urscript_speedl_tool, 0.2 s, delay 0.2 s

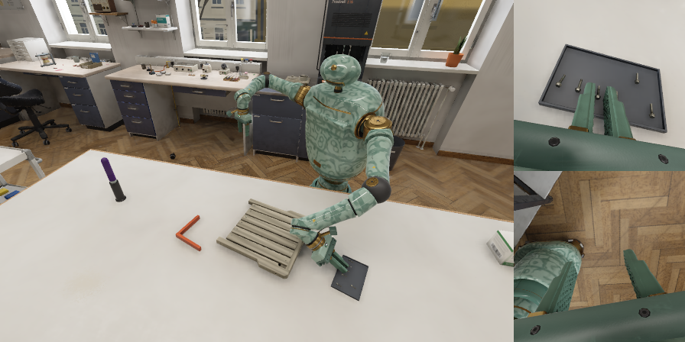R -78 672 1335, 0 100 0, -62 0 78, 58. L 318 805 521, 74 53 -42, -49 0 -87, 12. Base. Camera 823, 0 58 81, 100 0 0

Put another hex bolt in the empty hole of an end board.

speedl(in_tool([0.000, 0.000, 0.000, 0.00, 0.00, 0.00]), a=5) # right
rq_move(122) # right
speedl(in_tool([0.007, 0.001, -0.005, 0.00, 0.00, 0.00]), a=5) # left
rq_move(255) # left
set_base([0.000, 0.000, 0.00])
